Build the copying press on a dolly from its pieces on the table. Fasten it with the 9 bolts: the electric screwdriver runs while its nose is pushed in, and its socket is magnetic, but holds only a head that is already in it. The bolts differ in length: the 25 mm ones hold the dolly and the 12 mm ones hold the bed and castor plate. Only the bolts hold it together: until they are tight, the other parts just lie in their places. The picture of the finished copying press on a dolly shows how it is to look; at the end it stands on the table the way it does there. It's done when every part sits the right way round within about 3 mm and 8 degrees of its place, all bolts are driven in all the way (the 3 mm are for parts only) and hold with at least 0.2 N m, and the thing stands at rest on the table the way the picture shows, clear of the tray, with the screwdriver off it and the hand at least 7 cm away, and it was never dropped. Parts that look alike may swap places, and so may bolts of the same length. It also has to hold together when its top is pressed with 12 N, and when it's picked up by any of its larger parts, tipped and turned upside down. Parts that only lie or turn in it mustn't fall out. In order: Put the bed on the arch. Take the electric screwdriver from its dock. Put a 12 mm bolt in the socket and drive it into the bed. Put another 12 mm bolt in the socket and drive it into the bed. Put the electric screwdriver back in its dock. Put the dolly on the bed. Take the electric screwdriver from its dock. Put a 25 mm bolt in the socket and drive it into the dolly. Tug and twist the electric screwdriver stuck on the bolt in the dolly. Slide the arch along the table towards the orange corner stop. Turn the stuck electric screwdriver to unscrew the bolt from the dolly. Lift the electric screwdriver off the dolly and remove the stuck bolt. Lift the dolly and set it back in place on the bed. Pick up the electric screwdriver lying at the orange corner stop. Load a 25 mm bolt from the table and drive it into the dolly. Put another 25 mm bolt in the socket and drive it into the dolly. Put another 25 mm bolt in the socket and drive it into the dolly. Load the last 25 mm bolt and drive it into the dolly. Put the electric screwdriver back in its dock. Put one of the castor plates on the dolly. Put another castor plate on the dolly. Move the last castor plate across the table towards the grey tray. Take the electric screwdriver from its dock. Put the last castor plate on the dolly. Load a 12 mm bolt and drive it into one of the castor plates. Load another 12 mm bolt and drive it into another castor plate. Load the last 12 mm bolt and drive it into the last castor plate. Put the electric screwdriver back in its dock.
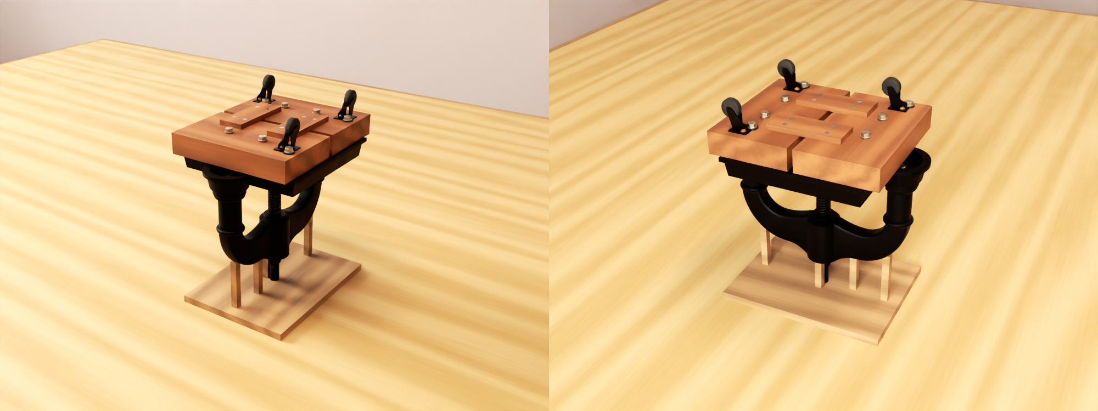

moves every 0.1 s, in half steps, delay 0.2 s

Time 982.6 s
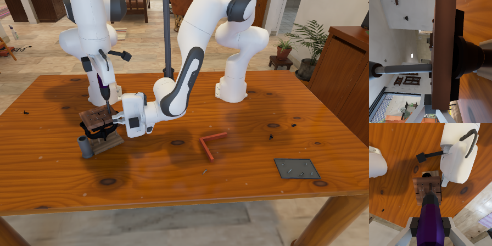C539 R430588422492599508553511416032e380499519 L433625414407496464495600503000e538529465

hold
hold
hold
hold
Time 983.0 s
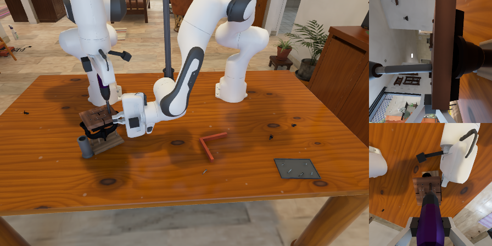C539 R430588422492599508553511416032e380499519 L433625414407496464495600503000e538529465

hold
hold
hold
hold
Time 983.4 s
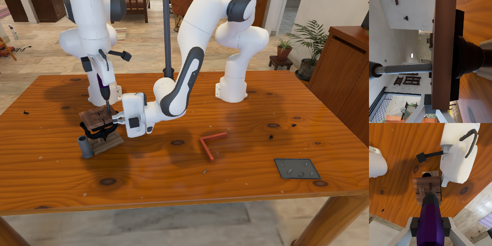C539 R430588422492599508553511416032e380499519 L433625414407496464495600503000e538529465

R501504499
hold
hold
hold
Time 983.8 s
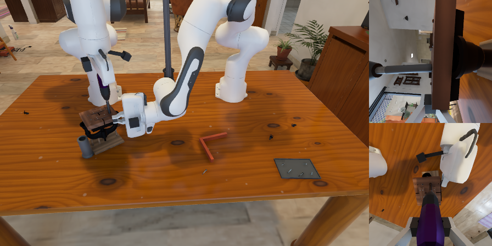C539 R430588422492599508553511416032e380499519 L433625414407496464495600503000e538529465

hold
hold
hold
hold
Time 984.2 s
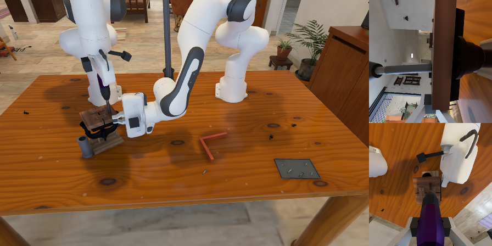C539 R430588422492599508554511416032e380499519 L433625414407496464495600503000e538529465

hold
hold
hold
hold
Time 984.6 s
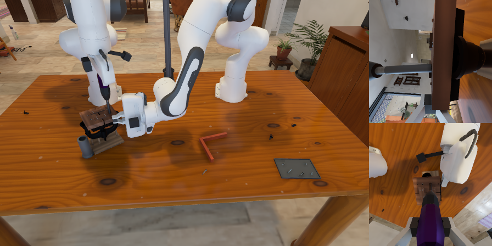C539 R430588422492599508553511416032e380499519 L433625414407497464495600503000e538529465

hold
hold
hold
hold
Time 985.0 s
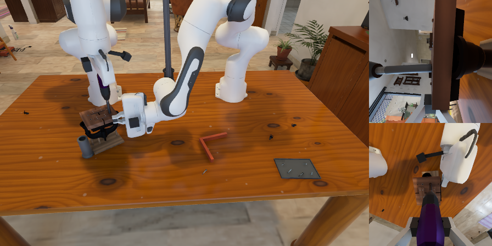C539 R430588422493599508553511416032e380499519 L433625414407497464495600503000e538529465

hold
hold
hold
hold
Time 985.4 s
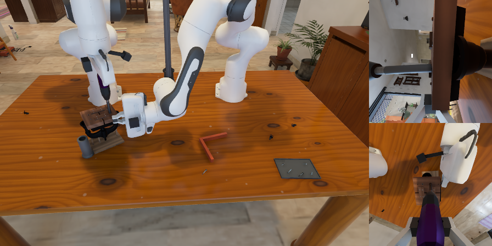C539 R430588422493599508553511416032e380499519 L433625414407496464495600503000e538529465

hold
hold
hold
hold
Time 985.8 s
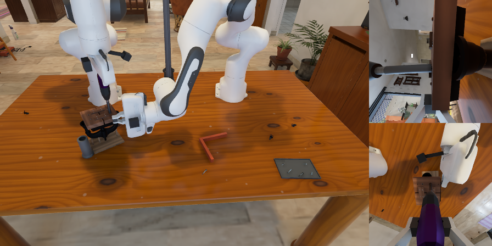C539 R430588422493599508554511416032e380499519 L433625414407496464495600503000e538529465

hold
hold
hold
hold
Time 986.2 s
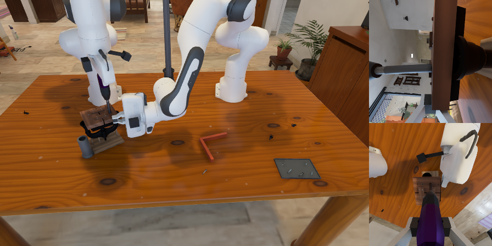C539 R430588422493599508553511416032e380499519 L433625414407497464495600503000e538529465

hold
R497502500
hold
R496504501499502501500
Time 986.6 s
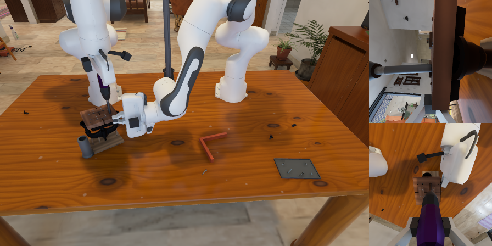C539 R430588422493599508553511416032e380499519 L433625414407497464495600503000e538529465

hold
R497502503
R497502503499500501500
hold
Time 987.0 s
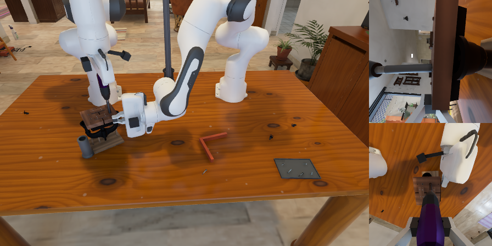C539 R429588423493599508553510416032e380499520 L432625415407496464495600503000e538529465

R496502501
R497502500500500500500
R497502500
R499502501
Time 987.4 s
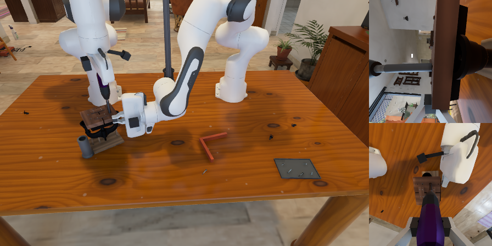C539 R429588423494600507553509416031e379500521 L432625415407496464495600503000e538529465

R499502501
hold
hold
hold
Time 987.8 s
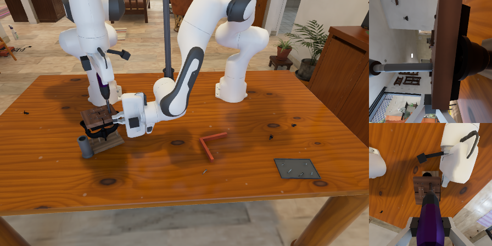C539 R429588423495600506553508416032e378500522 L432625414407496464495600503000e538529465

hold
hold
hold
hold
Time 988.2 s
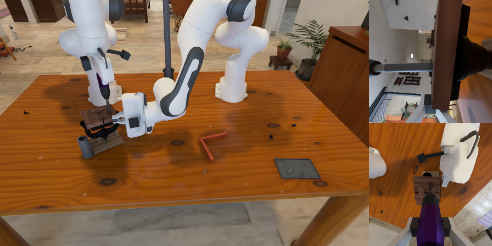C539 R429588423494600506553508416032e379500522 L432625414407496464495600503000e538529465

hold
hold
hold
hold
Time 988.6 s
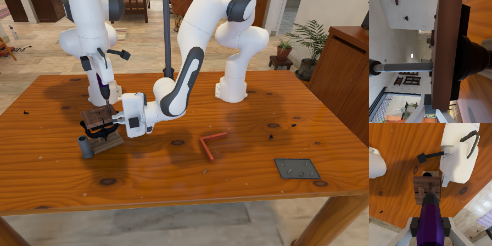C539 R429588423495600506553508416032e378500522 L432625414407496464495600503000e538529465

hold
hold
hold
hold
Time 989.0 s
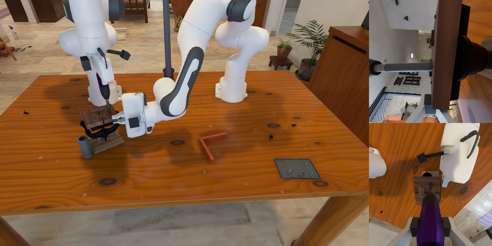C539 R429588423495600506553508416032e379500522 L432625414407496464495600503000e538529465

hold
hold
hold
hold
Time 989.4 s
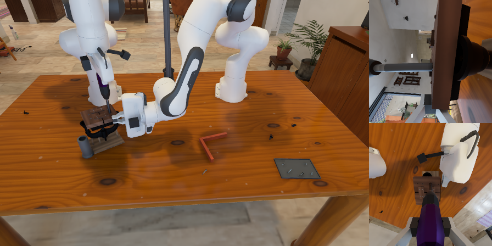C539 R429588423495600506553508416032e378500522 L432625414407496464495600503000e538529465

hold
hold
hold
hold
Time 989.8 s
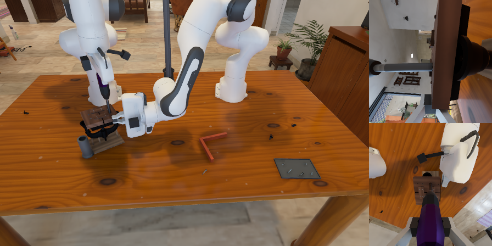C539 R429588423495600506553508416032e378500522 L432625414407496464495600503000e538529465

hold
hold
hold
hold
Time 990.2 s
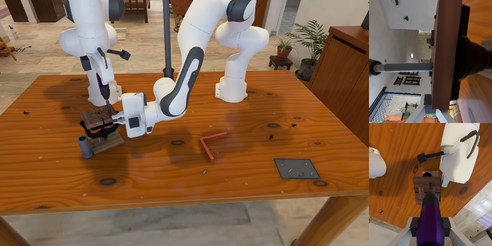C539 R429588423495600506553508416032e378500522 L432625414407496464495600503000e538529465

R500504500503500503514
R500504500501500501508
hold
hold
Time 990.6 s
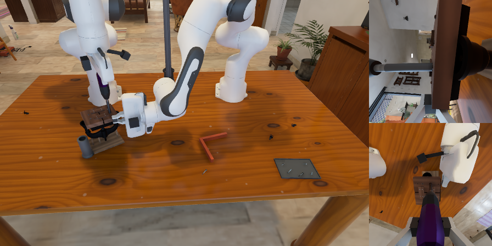C539 R429588423494600506553508416039e379500522 L432625414407496464495600503000e538529465

hold
hold
hold
hold
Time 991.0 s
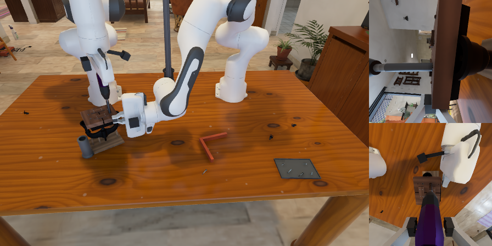C539 R429588423494600506553509416040e379500522 L432625414407496464495600503000e538529465

hold
R499500499
R499498499
R500496500
